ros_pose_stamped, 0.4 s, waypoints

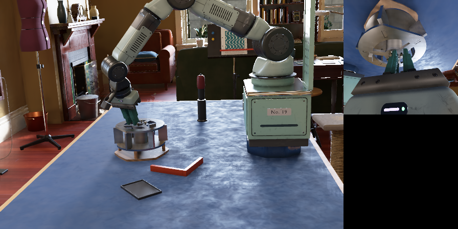R 506 32 127, -13 -39 -91, 93 -36 2, 17. Camera 162 1527 528, 13 -96 -25, -99 -12 -5
pose: {position: {x: 0.5062, y: 0.0317, z: 0.1274}, orientation: {x: 0.806, y: 0.553, z: -0.167, w: 0.127}}
gripper: {position: 0.0167}

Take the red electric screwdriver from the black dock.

pose: {position: {x: 0.4952, y: 0.0079, z: 0.1697}, orientation: {x: 0.826, y: 0.531, z: -0.153, w: 0.111}}
gripper: {position: 0.0217}
